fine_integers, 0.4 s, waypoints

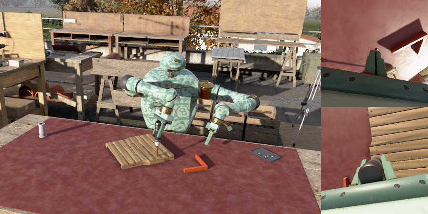R 630 -93 162, 19 -32 -93, -86 -50 0, 32. L 513 201 57, 28 -40 -87, 87 -28 40, 2. Base. Camera 2092 -129 826, -94 3 -33, 2 100 3
62954,-9278,16209,25229,-14476,4917,3179,51303,20109,5702,21739,14892,92,170,0,0,0

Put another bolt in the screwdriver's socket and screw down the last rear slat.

62998,-9320,15800,25237,-14483,4875,0,51511,13327,5767,24152,7821,2439,0,-5,1,2
